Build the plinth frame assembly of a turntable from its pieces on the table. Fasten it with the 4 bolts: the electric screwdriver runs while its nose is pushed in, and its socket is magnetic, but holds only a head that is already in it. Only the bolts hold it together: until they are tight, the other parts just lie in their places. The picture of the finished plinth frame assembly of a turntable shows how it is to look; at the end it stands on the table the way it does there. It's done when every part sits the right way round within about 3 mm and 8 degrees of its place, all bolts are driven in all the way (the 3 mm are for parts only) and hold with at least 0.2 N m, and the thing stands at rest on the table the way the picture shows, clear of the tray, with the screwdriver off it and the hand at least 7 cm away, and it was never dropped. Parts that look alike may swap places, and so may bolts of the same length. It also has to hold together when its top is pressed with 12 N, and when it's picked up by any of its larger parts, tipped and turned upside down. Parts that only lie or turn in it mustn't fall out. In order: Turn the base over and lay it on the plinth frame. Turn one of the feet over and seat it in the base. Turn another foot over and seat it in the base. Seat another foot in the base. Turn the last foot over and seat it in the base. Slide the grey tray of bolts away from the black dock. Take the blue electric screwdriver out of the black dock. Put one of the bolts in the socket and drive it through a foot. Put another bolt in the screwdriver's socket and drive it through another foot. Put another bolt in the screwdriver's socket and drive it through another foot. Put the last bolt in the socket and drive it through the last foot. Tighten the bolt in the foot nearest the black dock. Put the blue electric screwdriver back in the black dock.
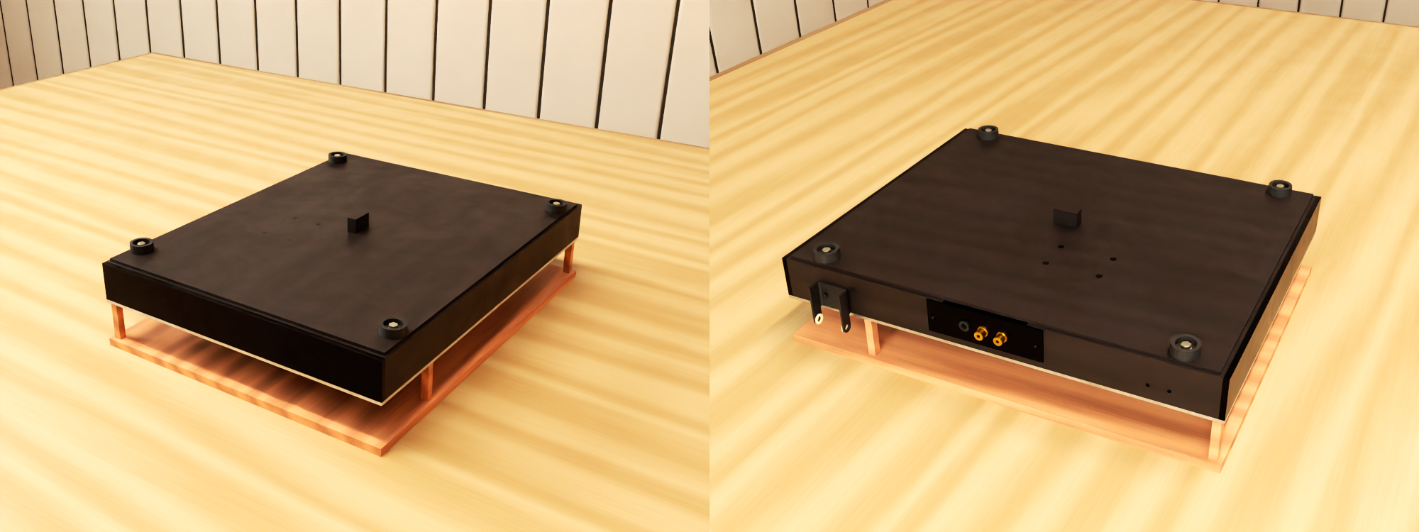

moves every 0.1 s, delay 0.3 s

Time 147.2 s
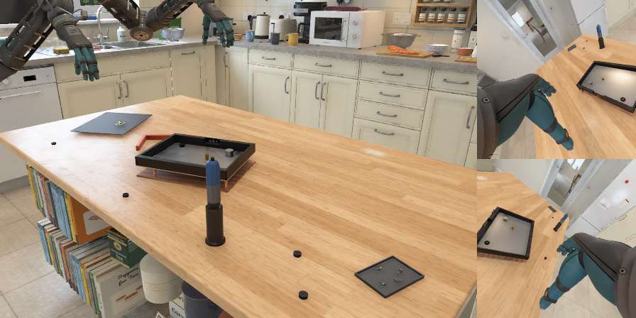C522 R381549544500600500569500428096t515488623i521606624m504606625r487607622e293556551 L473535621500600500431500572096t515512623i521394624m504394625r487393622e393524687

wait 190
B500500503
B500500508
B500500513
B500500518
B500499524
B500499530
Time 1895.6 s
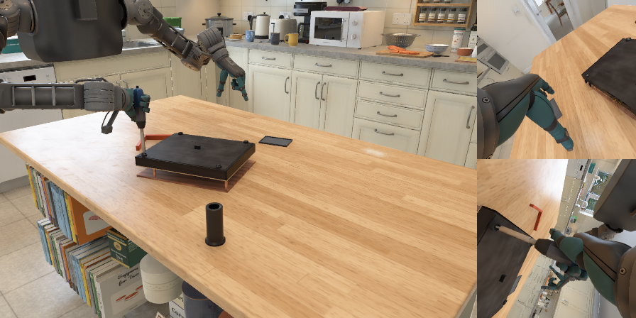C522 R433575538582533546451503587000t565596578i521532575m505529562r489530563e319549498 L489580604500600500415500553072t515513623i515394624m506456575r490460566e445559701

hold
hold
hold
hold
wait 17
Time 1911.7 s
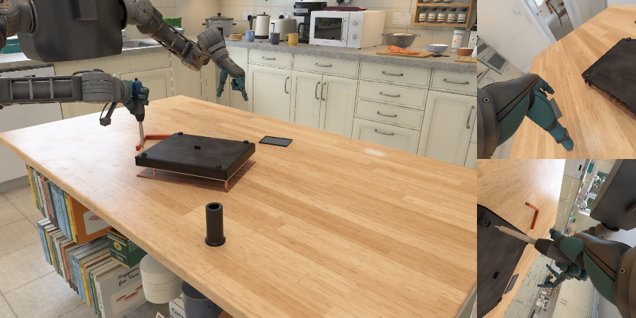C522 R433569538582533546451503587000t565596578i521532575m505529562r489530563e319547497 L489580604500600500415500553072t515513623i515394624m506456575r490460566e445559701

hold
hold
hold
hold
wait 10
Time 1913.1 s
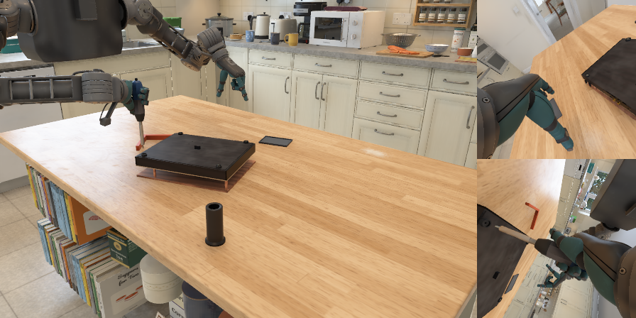C522 R433569538582533546451503587000t565596578i521532575m505529562r489530563e319547497 L489580604500600500415500553072t515513623i515394624m506456575r490460566e445559701

hold
hold
hold
hold
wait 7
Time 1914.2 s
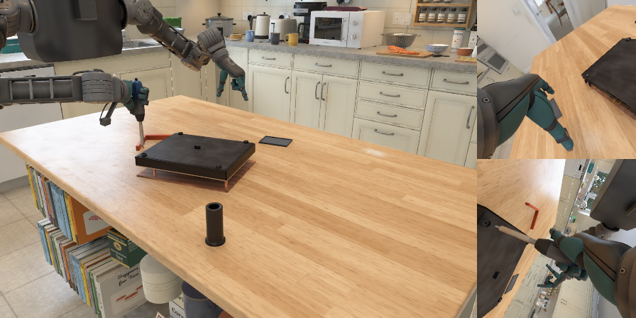C522 R433569538582533546451503587000t565596578i521532575m505529562r489530563e319547497 L489580604500600500415500553072t515513623i515394624m506456575r490460566e445559701

hold
hold
hold
hold
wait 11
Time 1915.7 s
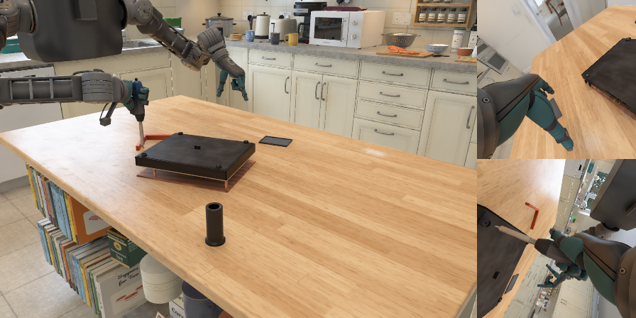C522 R433569538582533546451503587000t565596578i521532575m505529562r489530563e319547497 L489580604500600500415500553072t515513623i515394624m506456575r490460566e445559701

hold
hold
hold
hold
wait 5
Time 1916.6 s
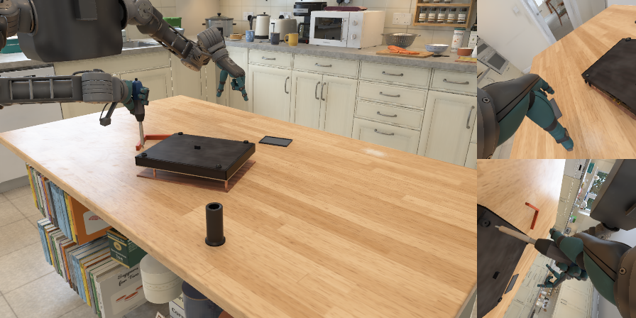C522 R433569538582533546451503587000t565596578i521532575m505529562r489530563e319547497 L489580604500600500415500553072t515513623i515394624m506456575r490460566e445559701

hold
hold
hold
hold
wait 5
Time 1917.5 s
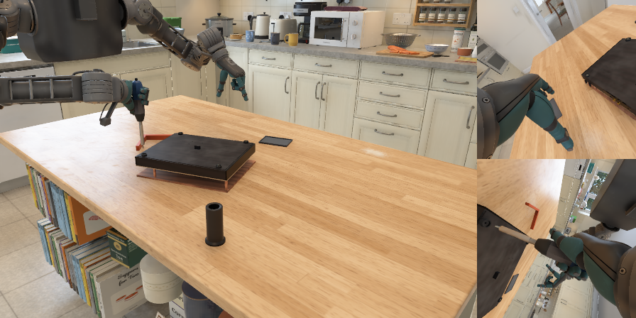C522 R433569538582533546451503587000t565596578i521532575m505529562r489530563e319547497 L489580604500600500415500553072t515513623i515394624m506456575r490460566e445559701

hold
hold
hold
hold
hold
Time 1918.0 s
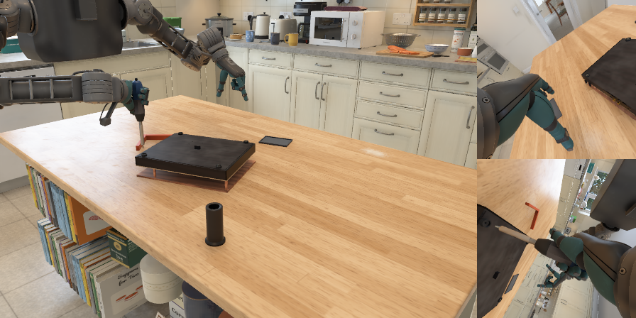C522 R433569538582533546451503587000t565596578i521532575m505529562r489530563e319547497 L489580604500600500415500553072t515513623i515394624m506456575r490460566e445559701

hold
hold
hold
hold
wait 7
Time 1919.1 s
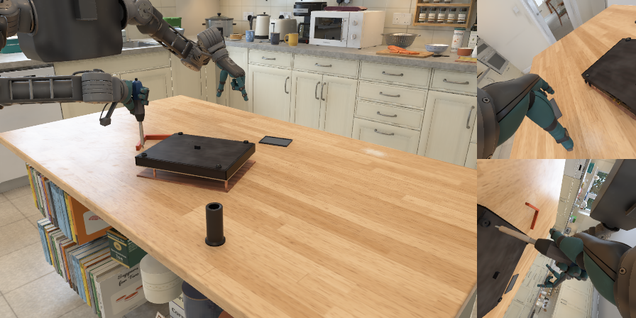C522 R433569538582533546451503587000t565596578i521532575m505529562r489530563e319547497 L489580604500600500415500553072t515513623i515394624m506456575r490460566e445559701

hold
hold
hold
hold
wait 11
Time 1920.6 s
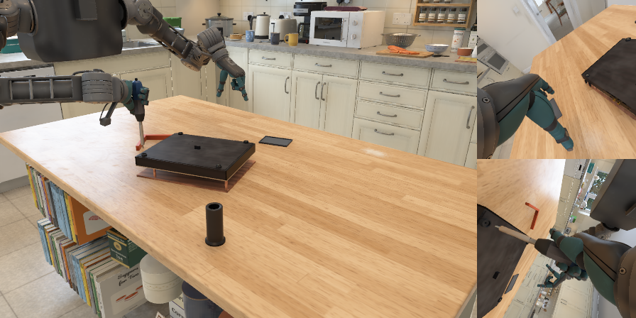C522 R433569538582533546451503587000t565596578i521532575m505529562r489530563e319547497 L489580604500600500415500553072t515513623i515394624m506456575r490460566e445559701

hold
hold
hold
hold
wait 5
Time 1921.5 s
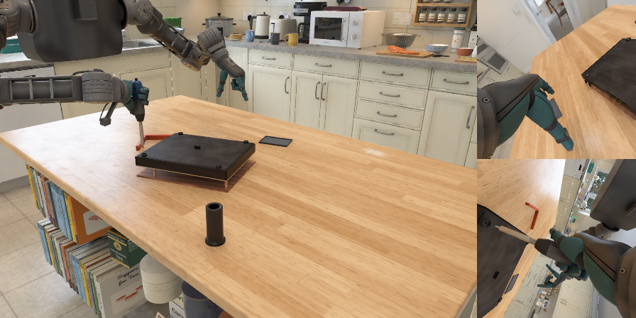C522 R433569538582533546451503587000t565596578i521532575m505529562r489530563e319547497 L489580604500600500415500553072t515513623i515394624m506456575r490460566e445559701

hold
hold
hold
hold
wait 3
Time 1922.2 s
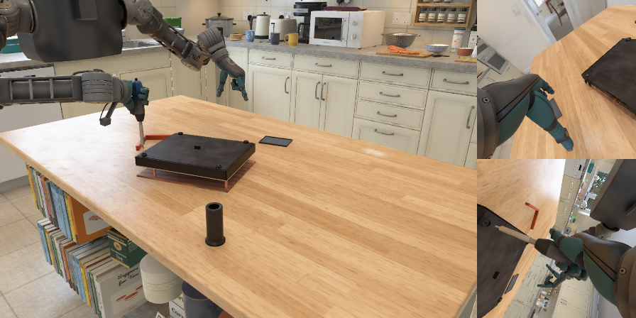C522 R433569538582533546451503587000t565596578i521532575m505529562r489530563e319547497 L489580604500600500415500553072t515513623i515394624m506456575r490460566e445559701

hold
hold
hold
hold
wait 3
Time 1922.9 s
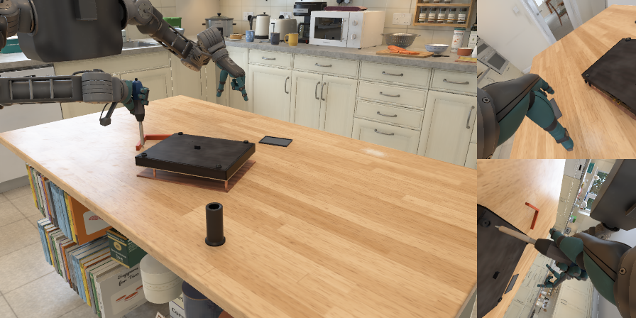C522 R433569538582533546451503587000t565596578i521532575m505529562r489530563e319547497 L489580604500600500415500553072t515513623i515394624m506456575r490460566e445559701

hold
hold
hold
hold
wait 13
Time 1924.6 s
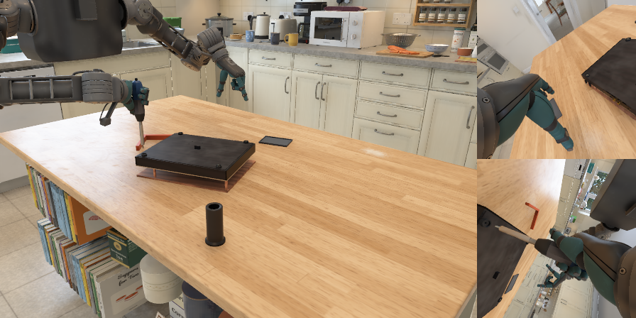C522 R433569538582533546451503587000t565596578i521532575m505529562r489530563e319547497 L489580604500600500415500553072t515513623i515394624m506456575r490460566e445559701

hold
hold
hold
hold
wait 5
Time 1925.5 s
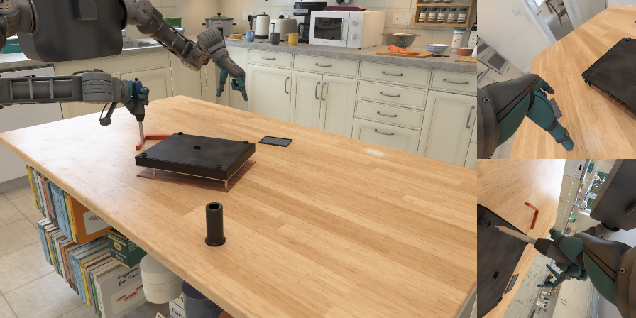C522 R433569538582533546451503587000t565596578i521532575m505529562r489530563e319547497 L489580604500600500415500553072t515513623i515394624m506456575r490460566e445559701

hold
hold
hold
hold
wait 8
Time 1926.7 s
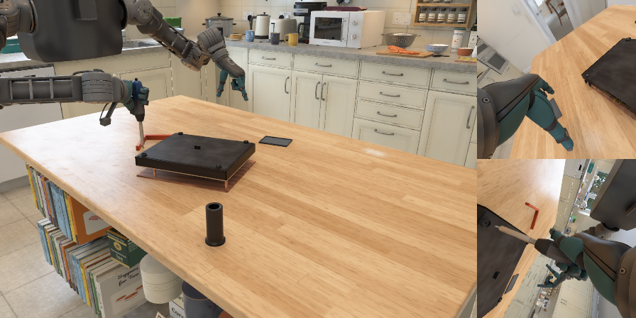C522 R433569538582533546451503587000t565596578i521532575m505529562r489530563e319547497 L489580604500600500415500553072t515513623i515394624m506456575r490460566e445559701

hold
hold
hold
hold
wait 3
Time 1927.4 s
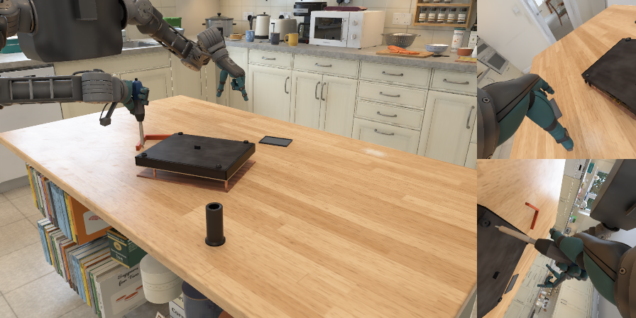C522 R433569538582533546451503587000t565596578i521532575m505529562r489530563e319547497 L489580604500600500415500553072t515513623i515394624m506456575r490460566e445559701

hold
hold
hold
hold
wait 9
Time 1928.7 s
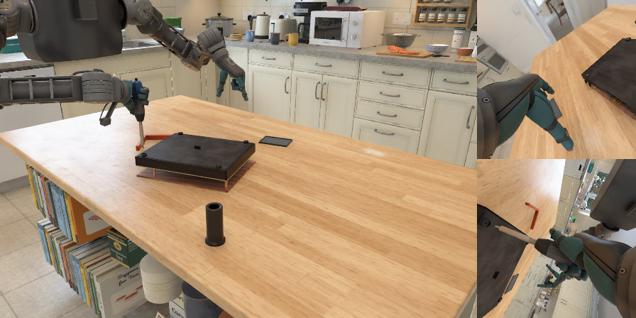C522 R433569538582533546451503587000t565596578i521532575m505529562r489530563e319547497 L489580604500600500415500553072t515513623i515394624m506456575r490460566e445559701

hold
hold
hold
hold
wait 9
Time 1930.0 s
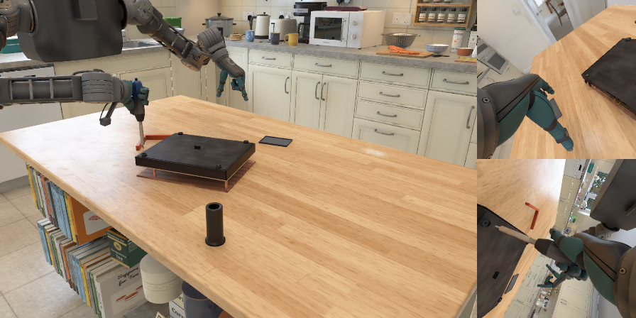C522 R433569538582533546451503587000t565596578i521532575m505529562r489530563e319547497 L489580604500600500415500553072t515513623i515394624m506456575r490460566e445559701

hold
hold
hold
hold
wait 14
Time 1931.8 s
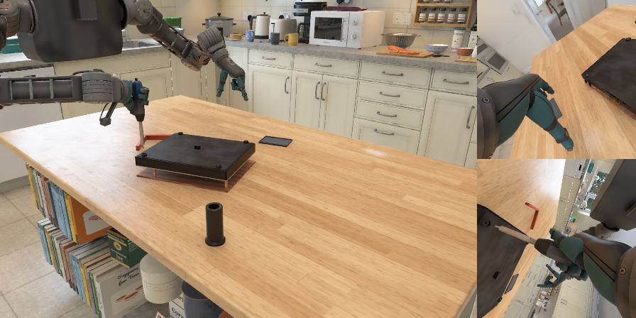C522 R433569538582533546451503587000t565596578i521532575m505529562r489530563e319547497 L489580604500600500415500553072t515513623i515394624m506456575r490460566e445559701

hold
hold
hold
hold
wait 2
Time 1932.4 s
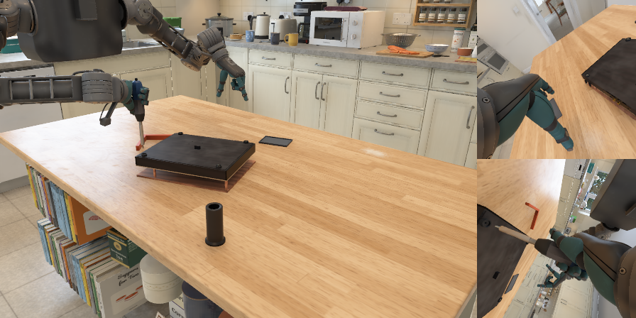C522 R433569538582533546451503587000t565596578i521532575m505529562r489530563e319547497 L489580604500600500415500553072t515513623i515394624m506456575r490460566e445559701

hold
hold
hold
hold
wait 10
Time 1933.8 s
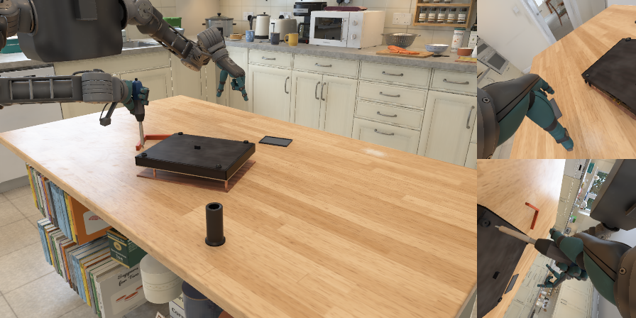C522 R433569538582533546451503587000t565596578i521532575m505529562r489530563e319547497 L489580604500600500415500553072t515513623i515394624m506456575r490460566e445559701

hold
hold
hold
hold
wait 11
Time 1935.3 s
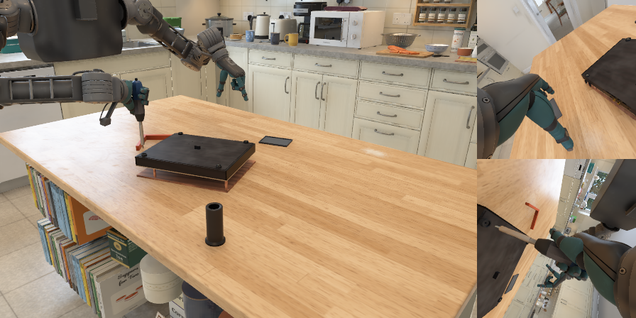C522 R433569538582533546451503587000t565596578i521532575m505529562r489530563e319547497 L489580604500600500415500553072t515513623i515394624m506456575r490460566e445559701

R501500500
R501501500
R501503500
R500505501
R500506501
R500506500
R500505499
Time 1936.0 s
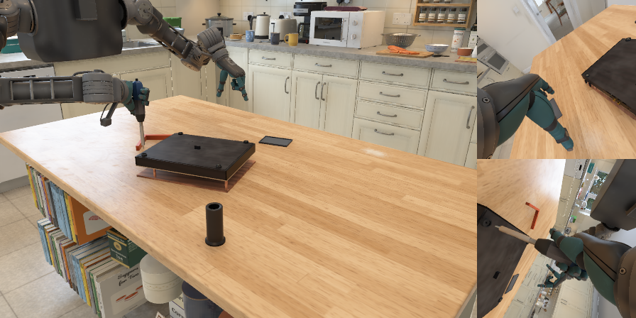C522 R433570538582533546451503587000t565596578i521532575m505529562r489530563e319547497 L489580604500600500415500553072t515513623i515394624m506456575r490460566e445559701

R500504499
R500503500
R500503500
R500502500
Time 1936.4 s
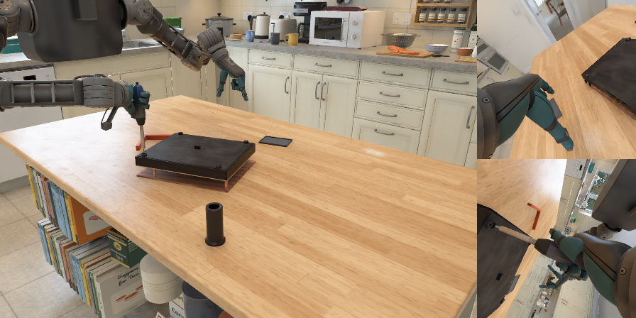C522 R433573538582533546451503587000t565596578i521532575m505529562r489530563e319548498 L489580604500600500415500553072t515513623i515394624m506456575r490460566e445559701

R500502500
R500502500
R500502500
R500502499
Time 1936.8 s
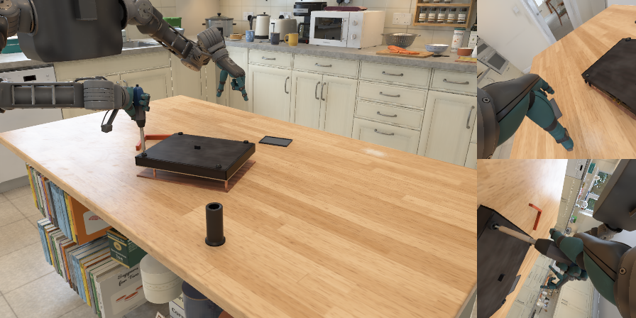C522 R433574538582533546451503587000t565596578i521532575m505529562r489530563e319549498 L489580604500600500415500553072t515513623i515394624m506456575r490460566e445559701

R500502499
R500502499
R500500500
hold
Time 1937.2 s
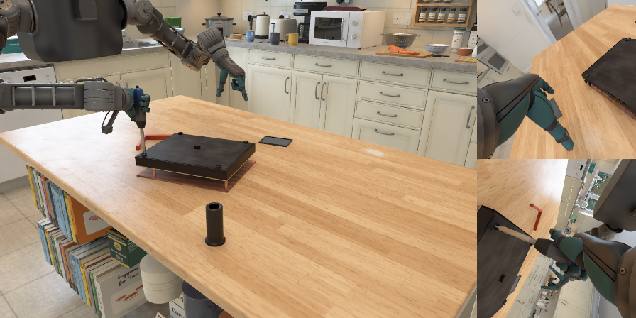C522 R433575538582533546451503587000t565596578i521532575m505529562r489530563e319549498 L489580604500600500415500553072t515513623i515394624m506456575r490460566e445559701

hold
hold
hold
hold
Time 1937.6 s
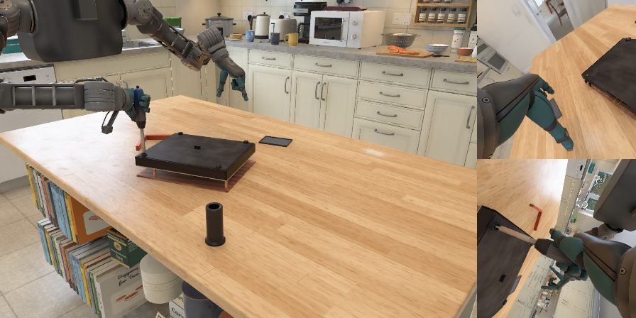C522 R433575538582533546451503587000t565596578i521532575m505529562r489530563e319549498 L489580604500600500415500553072t515513623i515394624m506456575r490460566e445559701

hold
hold
hold
hold
hold
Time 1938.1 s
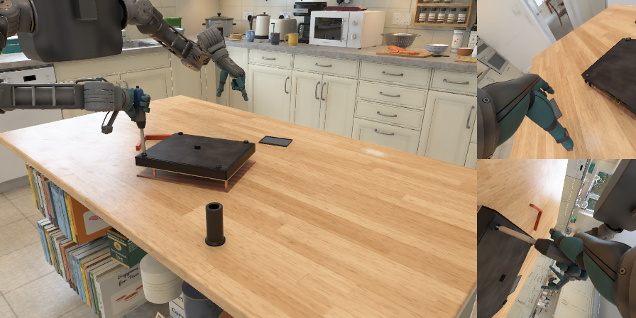C522 R433575538582533546451503587000t565596578i521532575m505529562r489530563e319549498 L489580604500600500415500553072t515513623i515394624m506456575r490460566e445559701

hold
hold
hold
hold
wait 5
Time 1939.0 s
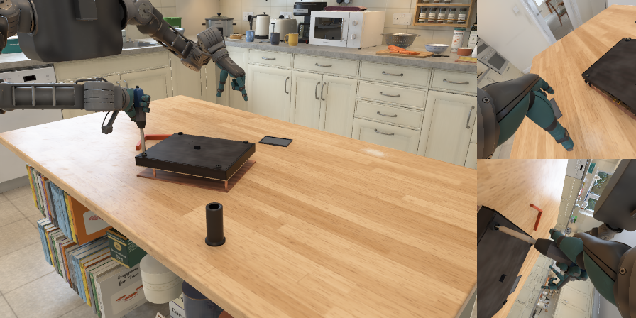C522 R433575538582533546451503587000t565596578i521532575m505529562r489530563e319549498 L489580604500600500415500553072t515513623i515394624m506456575r490460566e445559701

hold
hold
hold
hold
hold
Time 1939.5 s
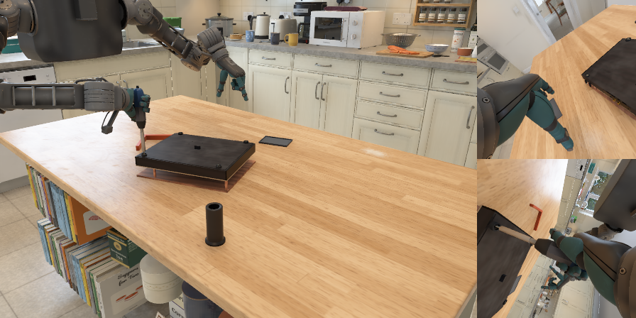C522 R433575538582533546451503587000t565596578i521532575m505529562r489530563e319549498 L489580604500600500415500553072t515513623i515394624m506456575r490460566e445559701

hold
hold
hold
R500499499
R500498499
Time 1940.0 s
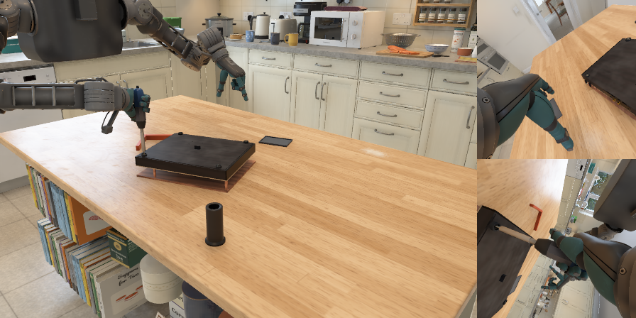C522 R433575538582533546451503587000t565596578i521532575m505529562r489530563e319549498 L489580604500600500415500553072t515513623i515394624m506456575r490460566e445559701

hold
hold
R501499499
hold
R500500499
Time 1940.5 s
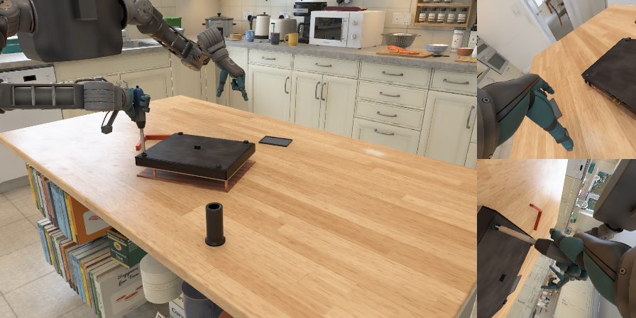C522 R433575538582533546451503587000t565596578i521532575m505529562r489530563e319549498 L489580604500600500415500553072t515513623i515394624m506456575r490460566e445559701

R500501500
R500502500
hold
R500502500
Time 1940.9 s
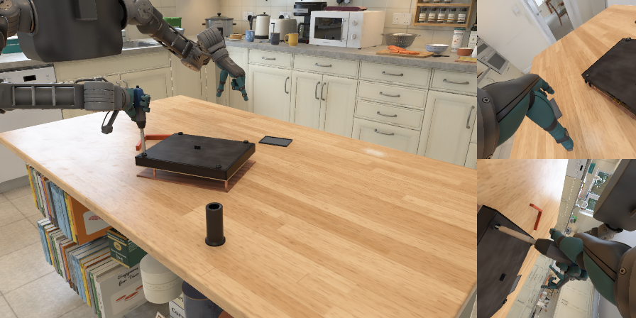C522 R434575538582533546451503587000t565596578i521532575m505529562r489530563e319549498 L489580604500600500415500553072t515513623i515394624m506456575r490460566e445559701

hold
hold
hold
hold
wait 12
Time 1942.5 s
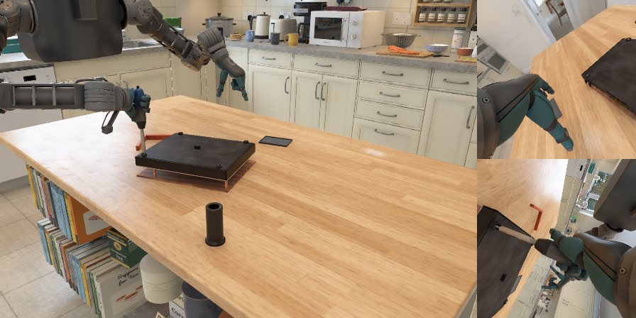C522 R434575538582534546451503587000t565596578i521532575m505529562r489530563e319549498 L489580604500600500415500553072t515513623i515394624m506456575r490460566e445559701

hold
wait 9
R500500500
R500497501
hold
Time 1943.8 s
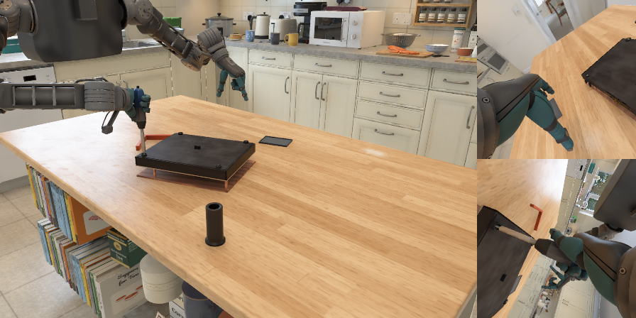C522 R434575538582534546451503587000t565596578i521532575m505529562r489530563e319549498 L489580604500600500415500553072t515513623i515394624m506456575r490460566e445559701

R500497501
hold
R500500501
R500502501
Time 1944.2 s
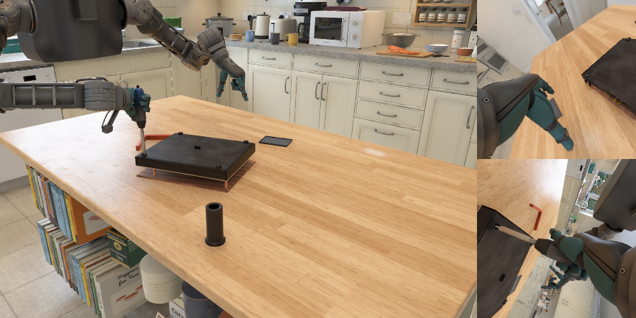C522 R434574538582534546451503587000t565596578i521532575m505529562r489530563e319549498 L489580604500600500415500553072t515513623i515394624m506456575r490460566e445559701

R500502500
R500502500
hold
hold
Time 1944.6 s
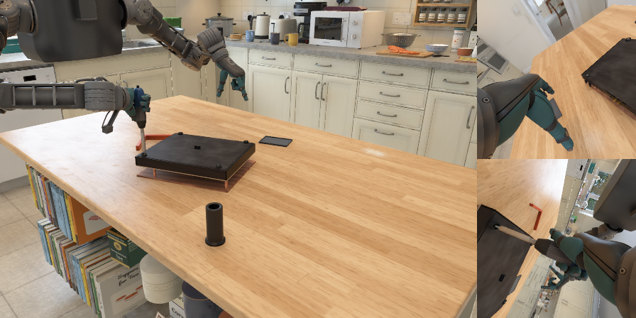C522 R434575538582533546451503587000t565596578i521532575m505529562r489530563e319549498 L489580604500600500415500553072t515513623i515394624m506456575r490460566e445559701

hold
hold
hold
hold
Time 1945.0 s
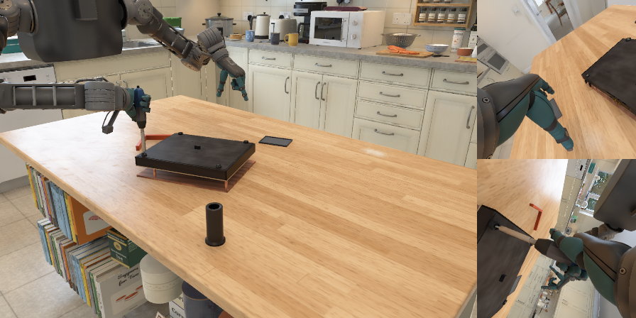C522 R434575538582533546451503587000t565596578i521532575m505529562r489530563e319549498 L489580604500600500415500553072t515513623i515394624m506456575r490460566e445559701

hold
hold
hold
hold
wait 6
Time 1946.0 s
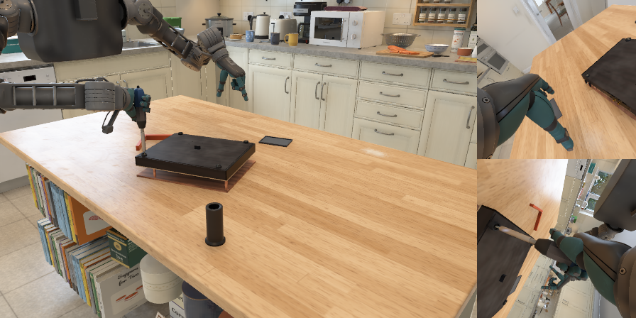C522 R434575538582534546451503587000t565596578i521532575m505529562r489530563e319549498 L489580604500600500415500553072t515513623i515394624m506456575r490460566e445559701

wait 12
R500499500
R500498499
hold
R499498498
hold
